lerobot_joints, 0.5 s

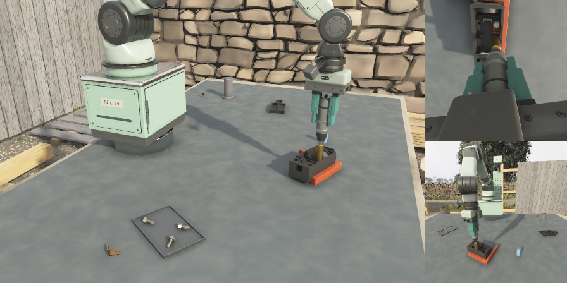R joints 7 50 13 87 -14 45 -69, 555 -19 164, 1 -1 -100, 99 -17 1, 30. Camera 638 -919 476, -36 84 -40, 92 39 -1
{"j1.pos": 6.9, "j2.pos": 49.5, "j3.pos": 12.7, "j4.pos": 86.9, "j5.pos": -14.3, "j6.pos": 44.7, "j7.pos": -68.7, "grip.pos": 32}

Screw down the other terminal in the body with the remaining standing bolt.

{"j1.pos": 6.7, "j2.pos": 50.5, "j3.pos": 12.4, "j4.pos": 86.4, "j5.pos": -14.6, "j6.pos": 43.8, "j7.pos": -68.5, "grip.pos": 21}
